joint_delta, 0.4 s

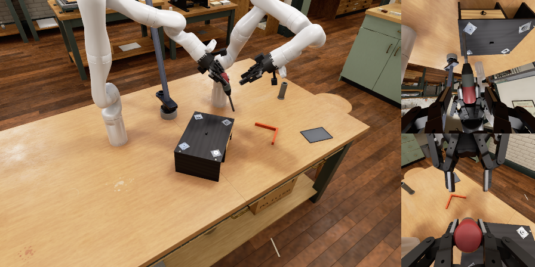R joints 29 9 -46 107 50 34 118, 326 131 362, 50 51 -70, 71 -70 0, 36. L joints -13 27 -14 79 -30 109 -43, 389 195 380, -51 -55 -65, 68 -73 9, 61. Camera 1112 -519 932, -62 42 -66, 54 84 2

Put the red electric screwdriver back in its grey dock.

R499499500500499499501490 L526489507523503482447500
